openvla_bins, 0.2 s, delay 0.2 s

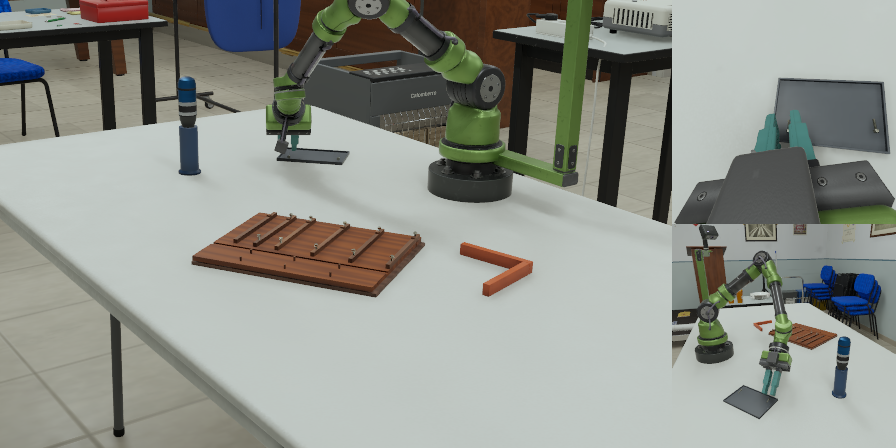R -106 -179 2185, -6 43 90, 100 -1 7, 16. Camera 598, 2 -94 -33

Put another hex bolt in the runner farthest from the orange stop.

128 132 130 128 138 131 33
